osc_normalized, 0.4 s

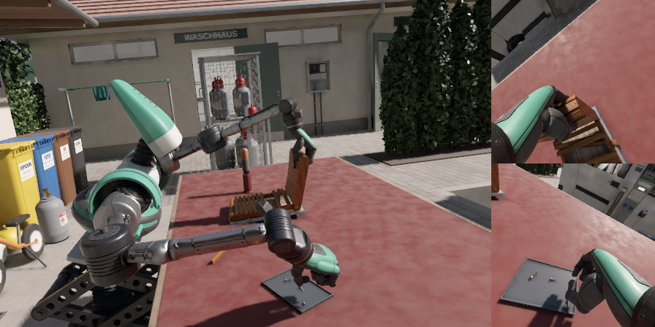R 556 -496 42, -8 30 -95, 97 25 0, 0, tips 18 36 107, 18 58 108, 6 44 74, -10 40 66, -22 40 59. L 686 -12 182, -39 -7 -92, -92 4 39, 0, tips 8 -36 122, 21 -51 123, 5 -49 121, -12 -54 120, -27 -70 109. Base. Camera 358 -1144 481, 12 97 -22, 99 -14 -9

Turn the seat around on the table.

[0.000, 0.000, 0.000, 0.000, 0.000, 0.000, 1.00, 0.000, 0.000, 0.000, 0.000, 0.000, 0.000, 0.000, 0.000, 0.000, 0.000, 0.000, 0.000, 0.000, 0.000, 0.000, 0.018, 0.015, -0.012, -0.009, 0.048, 0.004, 0.99, 0.000, 0.000, 0.000, 0.000, 0.000, 0.000, 0.000, 0.000, 0.000, 0.000, 0.000, 0.000, 0.000, 0.000, 0.000, 0.000, 0.000, 0.000]
